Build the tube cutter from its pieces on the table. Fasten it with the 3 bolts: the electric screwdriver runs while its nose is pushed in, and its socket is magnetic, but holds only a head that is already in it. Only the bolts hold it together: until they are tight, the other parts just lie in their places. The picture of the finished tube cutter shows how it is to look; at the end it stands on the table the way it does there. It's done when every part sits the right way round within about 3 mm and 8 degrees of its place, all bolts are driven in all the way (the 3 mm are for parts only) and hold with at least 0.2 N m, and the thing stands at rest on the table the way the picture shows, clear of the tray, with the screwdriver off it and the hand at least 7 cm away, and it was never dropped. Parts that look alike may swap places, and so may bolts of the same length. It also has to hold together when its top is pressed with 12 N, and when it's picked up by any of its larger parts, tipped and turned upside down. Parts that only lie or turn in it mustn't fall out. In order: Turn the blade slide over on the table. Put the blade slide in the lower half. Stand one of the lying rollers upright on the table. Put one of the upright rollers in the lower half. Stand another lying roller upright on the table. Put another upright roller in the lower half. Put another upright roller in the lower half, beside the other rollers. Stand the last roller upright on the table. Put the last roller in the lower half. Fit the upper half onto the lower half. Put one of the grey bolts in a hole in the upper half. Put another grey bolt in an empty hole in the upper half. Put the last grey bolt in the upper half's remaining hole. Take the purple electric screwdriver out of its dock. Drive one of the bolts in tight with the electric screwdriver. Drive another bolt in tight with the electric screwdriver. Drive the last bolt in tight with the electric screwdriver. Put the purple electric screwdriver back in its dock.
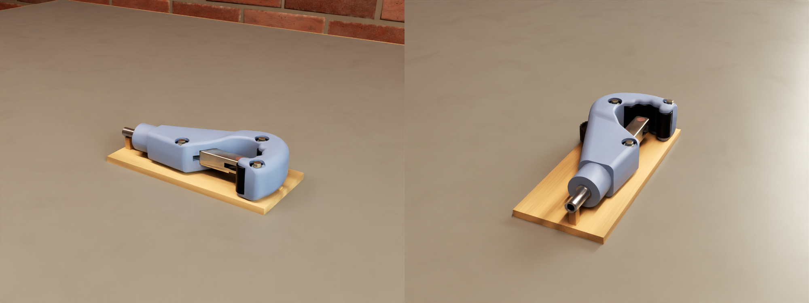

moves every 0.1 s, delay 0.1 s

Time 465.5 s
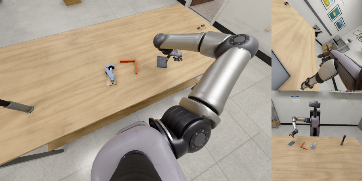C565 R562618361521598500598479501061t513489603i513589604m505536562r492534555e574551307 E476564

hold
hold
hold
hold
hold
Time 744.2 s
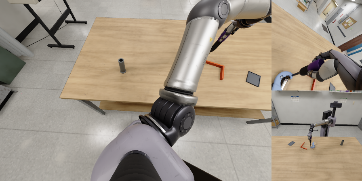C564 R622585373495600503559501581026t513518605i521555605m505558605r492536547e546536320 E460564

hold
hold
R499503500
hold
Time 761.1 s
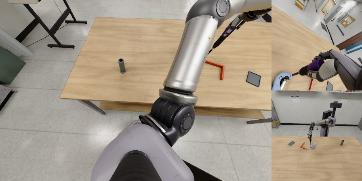C565 R622578373495600503561501579026t514518604i521555605m506558605r492536547e545535320 E460564

R500489499
R500484499
R499480499
R498477499500499500500
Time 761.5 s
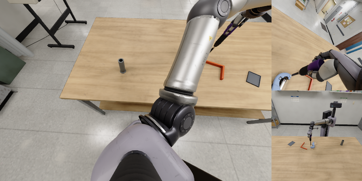C565 R622574373495600503561501579026t514518604i521555605m506558605r492536547e545534319 E460564

R492477498500496500500
R485479497500492500500
R472484496500486500500
R460489495500480500500
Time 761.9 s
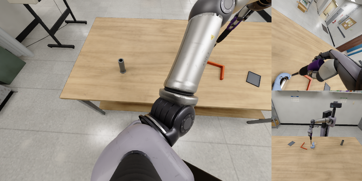C565 R618567373495600502554501584026t514518604i521555605m506558605r492536547e543531317 E460564

R451493495500476500500e473477489
R446495494500473500500
R444496494500472500500
R443496494500472500500
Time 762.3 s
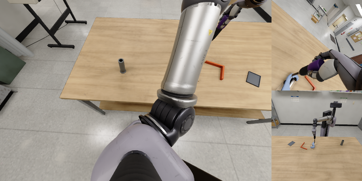C565 R600566371495600501526501597026t514518604i521555605m506558605r492536547e533523313 E460564

R445496495500473500500
R446496495500473500500
R447496495500473500500
R446496495500473500500
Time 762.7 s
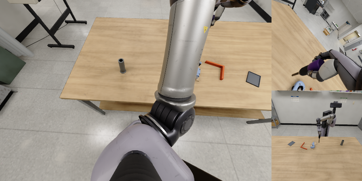C565 R582565369495600499493501600026t514518604i521555605m506558605r492536547e525518309 E460564

R445495494500472500500e483490485
R443495494500472501500
R443495494500471501500
R444496494499472500500
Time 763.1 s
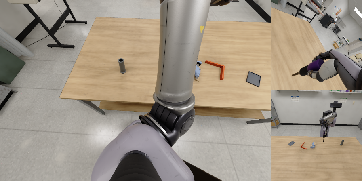C565 R560564368496600498456500590026t514518604i521555605m506558605r492536547e518514303 E460564

R445497494500472500500
R445498494500472500500
R444497494500472501500
R443496494500471500500
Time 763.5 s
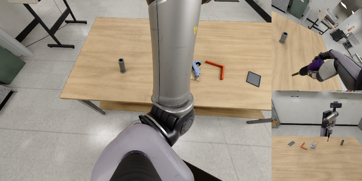C565 R543564366497600496431500573026t514518604i521555605m506558605r492536547e511513300 E460564

R445496494500472500500
R448496494500473500500e488499493
R448496495500474501500
R446495495500473501500
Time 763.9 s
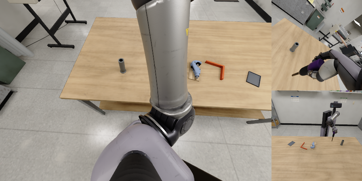C565 R522563364498600495409500542026t514518604i521555605m506558605r492536547e506513297 E460564

R444496495500472500500
R443495494500472500500
R444496494500472500500
R444496494500472501500
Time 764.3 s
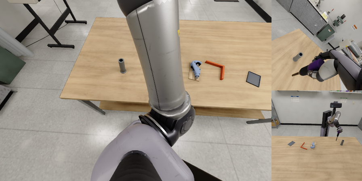C565 R505562363500600495401501514026t514518604i521555605m506558605r492536547e501515296 E460564

R445497494500472501500
R444496493500472501500
R447497493500474500500e490509506
R451499493500476500500e496507507
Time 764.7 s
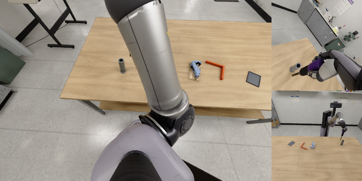C565 R485561361502600495402501479026t514518604i521555605m506558605r492536547e497518298 E460564

R460501494500480500500
R470503496501485501500
R481503497501490501500
R490504497
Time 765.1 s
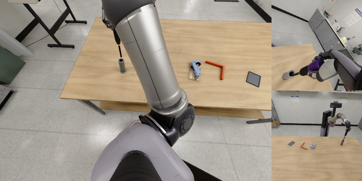C565 R473563360502600496409501459026t514518604i521555605m506558605r492536547e496521301 E460564

R496502497
hold
R499499498500500500500
hold
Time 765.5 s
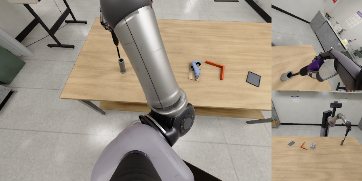C565 R473564360502600496409500458026t514518604i521555605m506558605r492536547e495521301 E460564

R500498499
hold
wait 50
Rt504531489
hold
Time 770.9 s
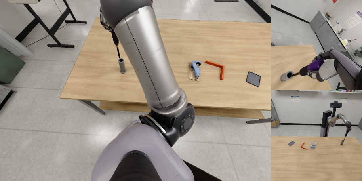C565 R473564360502600496409500458026t514518604i521555605m506558605r492536547e495521301 E460564

hold
Rt503531489
hold
hold
Rt502530489
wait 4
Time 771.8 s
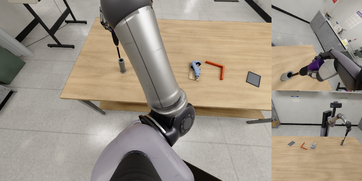C565 R473564360502600496409500458026t514518604i521555605m506558605r492536547e495521301 E460564

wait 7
R500498497
R501500496
R503503495t502530489
R504508494500500500500
R505515493
R504523494
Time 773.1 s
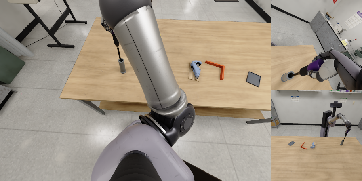C565 R474566359502600496409500458026t514518604i521555605m506558605r492536547e494521300 E460564

R502530496e496503501
R500535498
R499537498t501530489
R499536498
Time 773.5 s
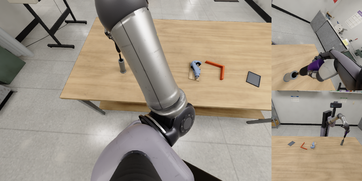C565 R474579358502600495409500458026t514518604i521555605m506558605r492536547e492522300 E460564

R499532498500500500500
R500524499
R500514499
R500506499
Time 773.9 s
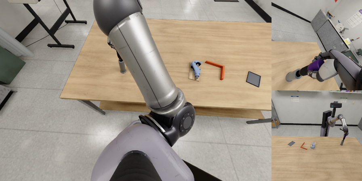C565 R474589358502600495409500458026t513518604i521555605m506558605r492536547e491525302 E460564

hold
hold
hold
Rt502530489
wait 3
R500500498
R500502498
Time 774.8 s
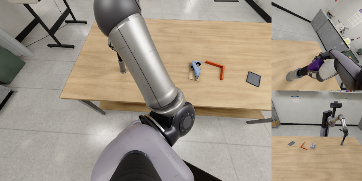C565 R474590358502600495409500458026t513518604i521555605m506558605r492536547e490525302 E460564

R500504498
R500504499
R499503499
R499502499
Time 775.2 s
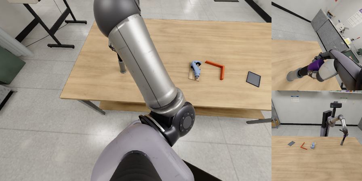C565 R474592358502600495409500458026t513518604i521555605m506558605r492536547e490526302 E460564

R500502498
R500502498
R500503498
R499502499m499485493
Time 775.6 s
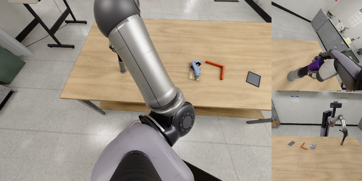C565 R474593358502600495409500458026t514518604i521555605m506558605r492536547e490526303 E460564

R499503499
R500498499
R499498499
R499498499
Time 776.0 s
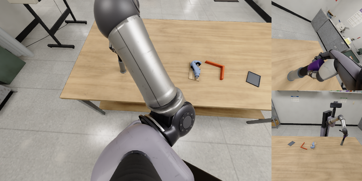C565 R475594358502600495409500458026t514518604i521555605m505557605r492536547e490527303 E460564

hold
Ri496484494
hold
hold
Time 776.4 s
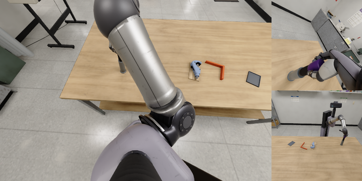C565 R474593358502600495409500458026t514518604i519555605m505557605r492536547e490527303 E460564

hold
hold
R499499500t501523493i499488496m500489496
Rt500508499i500496499m500496499
Rt500499500i500501500m500501500
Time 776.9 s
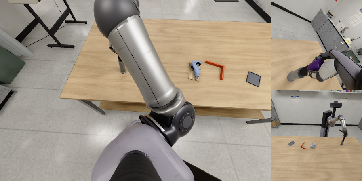C565 R474593358502600495409500458028t514517605i520556605m505558605r492536547e490527303 E460564

Rt500498500i499502500m500502500
Rt500497500i499503500m500503500
Rt500496500i499504500m500504500
Rt499490499i500513500m500511500r500499504
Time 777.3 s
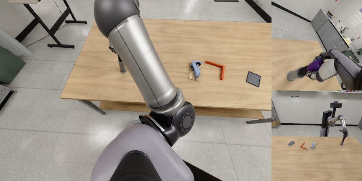C565 R474593358502600495409500458034t515514605i519559605m505561605r492536547e490527303 E460564

Rt498490499i501513500m500511500
Rt498494500r500499505
Rm500504500r500499505
hold
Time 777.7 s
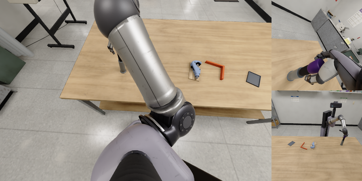C565 R474593358502600495409500458054t513505604i520572605m505572605r492534553e490527303 E460564

Rr500499504
Rr500500503
Rr500500501
hold
hold
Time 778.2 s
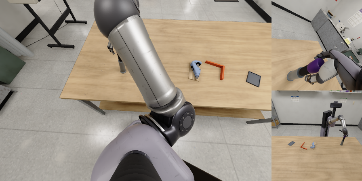C565 R474593358502600495409500458054t512505605i520572605m505573605r492534556e490527303 E460564

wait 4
R500498498
R500496498
R500492499
R500485499
R500479500
R500474499
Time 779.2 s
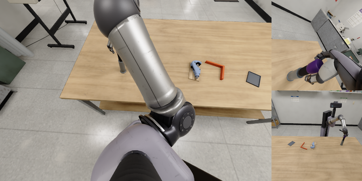C565 R474590358502600495409500458054t512505605i520572605m505573605r492534556e490525302 E460564

R500472499
R500473500
R500477501
R499483501
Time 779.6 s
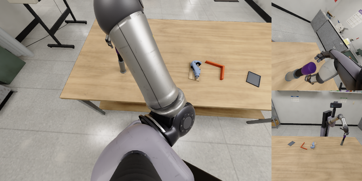C565 R474580359502600495409500458054t512505605i520572605m505573605r492534556e492523301 E460564

R499490500
R499495499
hold
hold
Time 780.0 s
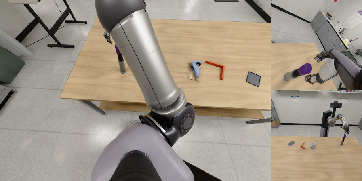C565 R474578359502600495409500458054t512505605i520572605m505573605r492534556e492523301 E460564

hold
hold
hold
hold
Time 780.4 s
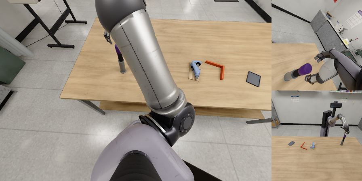C565 R474578359502600495409500458054t512505605i520572605m505573605r492534556e492523301 E460564

hold
hold
hold
hold
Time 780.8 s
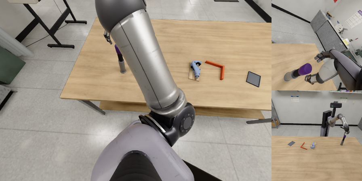C565 R474578359502600495409500458054t512505605i520572605m505573605r492534556e492523301 E460564

done
